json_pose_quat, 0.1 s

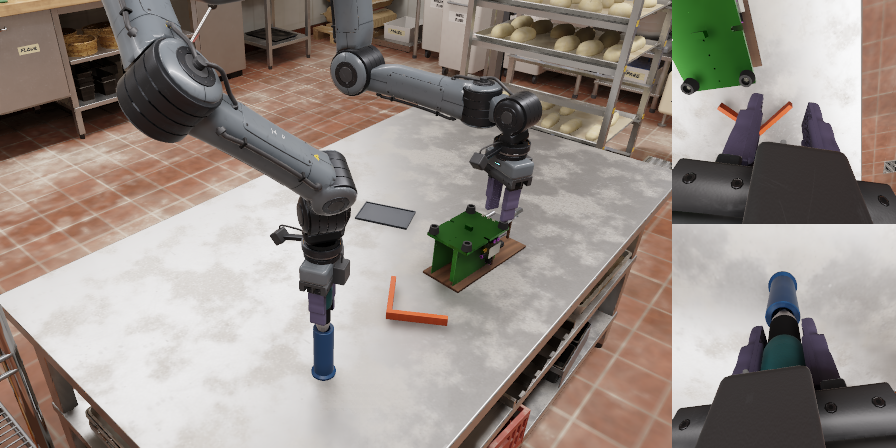R 329 -110 917, 0 0 -100, 42 -91 0, 34. L 430 300 1001, 0 0 -100, 93 -38 0, 40. Base. Camera 917 -682 1616, -59 61 -53, 71 70 1
{"right": {"position": [0.329, -0.110, 0.917], "rotation": [0.001, -0.976, -0.216, 0.000], "gripper": 0.034}, "left": {"position": [0.430, 0.300, 1.001], "rotation": [0.000, 0.830, 0.558, -0.001], "gripper": 0.040}, "base": [0.000, 0.000, 0.000]}

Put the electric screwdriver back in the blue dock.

{"right": {"position": [0.330, -0.111, 0.909], "rotation": [0.001, -0.976, -0.216, -0.001], "gripper": 0.062}, "left": {"position": [0.430, 0.301, 1.001]}}
